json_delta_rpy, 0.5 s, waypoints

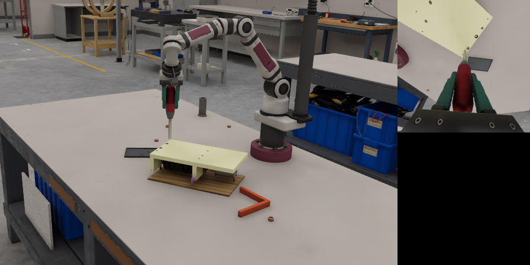R 420 -120 241, -17 -30 -94, 87 -50 0, 33. Camera 1306 1280 699, -56 -77 -32, -81 58 4

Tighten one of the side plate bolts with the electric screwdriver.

{"arm": {"position": {"x": 12.6, "y": 0.0, "z": -12.8}, "rotation": {"roll": 0.2, "pitch": -0.2, "yaw": 0.1}, "grip": 0.00}}
